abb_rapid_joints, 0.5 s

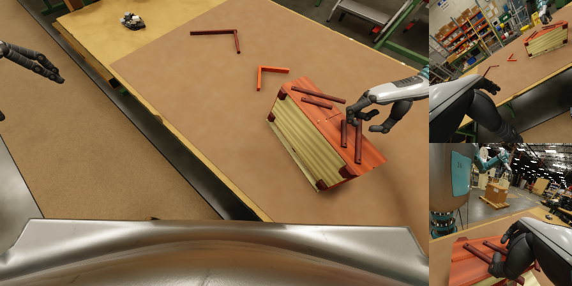R joints 32 60 -14 91 110 -100 -47, 375 -345 959, -38 18 -91, 29 95 7, 13, tips 18 27 107, 17 67 107, 7 43 74. L joints 9 65 28 123 95 -92 -4, 370 360 1069, -9 -12 -99, -81 58 0, 96, tips 15 12 123, 21 -106 124, 4 -106 125. Torso joints 306. Base. Camera 132 1 1341, 46 1 -89, 2 -100 0
T_ROB_R: MoveAbsJ [32.3,59.8,-14.3,91.1,110.1,-100.2,-46.9], vmax, fine, tool0;
T_ROB_R: g_MoveTo 13.1;
T_ROB_R: Set_thumb [17.5,27.2,106.9];
T_ROB_R: Set_index [17.2,67.4,107.5];
T_ROB_R: Set_middle [6.5,43.4,73.6];
T_ROB_L: MoveAbsJ [9.2,65.2,28.3,122.7,95.2,-92.2,-3.7], vmax, fine, tool0;
T_ROB_L: g_MoveTo 96.0;
T_ROB_L: Set_thumb [15.2,12.0,123.1];
T_ROB_L: Set_index [21.2,-105.6,124.2];
T_ROB_L: Set_middle [4.1,-106.2,125.3];
Set_torso [305.9];
Set_base [0.0,0.0,0.0];

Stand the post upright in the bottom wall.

T_ROB_R: MoveAbsJ [39.0,55.5,-17.3,90.7,108.0,-100.0,-40.7], vmax, fine, tool0;
T_ROB_R: g_MoveTo 12.8;
T_ROB_R: Set_thumb [17.4,27.6,106.7];
T_ROB_R: Set_index [16.9,66.9,107.3];
T_ROB_R: Set_middle [6.5,43.7,74.0];
T_ROB_L: MoveAbsJ [9.2,65.1,28.3,122.7,95.2,-92.2,-3.7], vmax, fine, tool0;
